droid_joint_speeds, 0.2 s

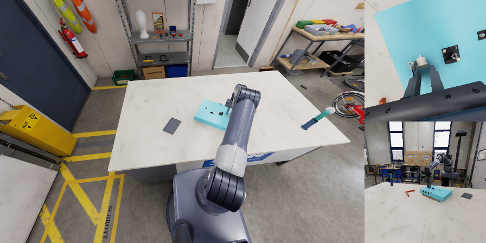R joints 29 81 33 0 73 2, 606 -300 80, -11 7 -99, 52 86 0, 21. Torso joints 586. Base. Head -6 54. Camera 15 145 843, 58 -6 -81, -10 -99 0

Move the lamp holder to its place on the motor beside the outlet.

[0.00, 0.00, -0.01, 0.00, 0.01, 0.00, 0.86, 0.000, 0.000, 0.000, 0.00, 0.00, 0.00]
